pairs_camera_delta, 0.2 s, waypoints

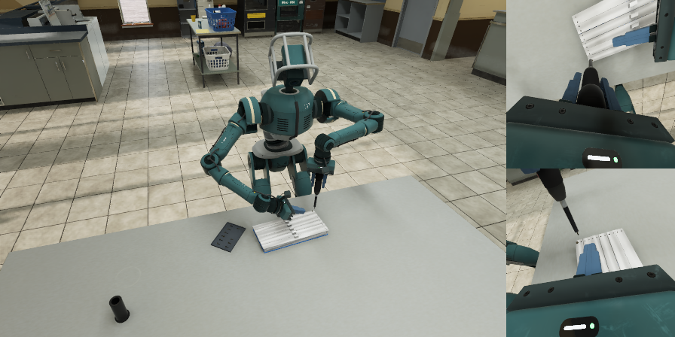R 216 189 1327, 87 21 45, 28 55 -79, 0. L 284 69 1308, 0 82 57, -97 -13 20, 35. Base. Camera 999, 0 -82 -57

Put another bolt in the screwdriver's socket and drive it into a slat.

R: position x=-20 y=+0 z=+14 rotation rx=-4.5 ry=-8.5 rz=+12.3 | L: position x=+0 y=+6 z=+6 rotation rx=+0.2 ry=+0.0 rz=+0.0 grip=-35 | base forward=+0 left=+0 turn_left=+0.0
